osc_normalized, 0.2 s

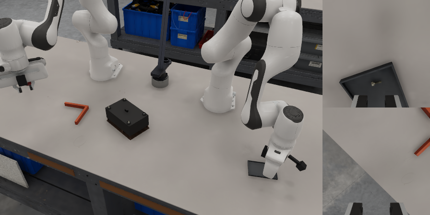R 615 -336 1018, 0 0 -100, -76 65 0, 33. L 410 677 798, 0 -1 -100, 99 -15 0, 21. Camera 1274 568 1697, -71 -31 -63, -41 91 1

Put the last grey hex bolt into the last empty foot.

[0.000, 0.001, 0.000, 0.000, 0.000, 0.000, 0.19, -0.006, 0.005, -0.046, 0.000, 0.000, 0.000, 0.48]
